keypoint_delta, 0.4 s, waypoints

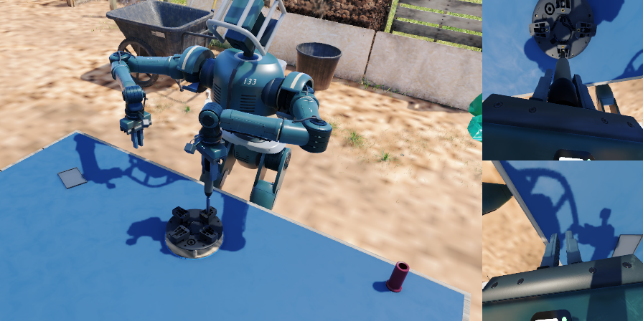R -340 829 1260, 0 100 0, -63 0 -78, 13. L -50 741 981, 0 100 0, -60 0 80, 35. Base. Camera 980, 4 57 82, 100 -7 0

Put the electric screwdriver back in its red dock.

R500500500 L552456478522501473481501528 B500500500
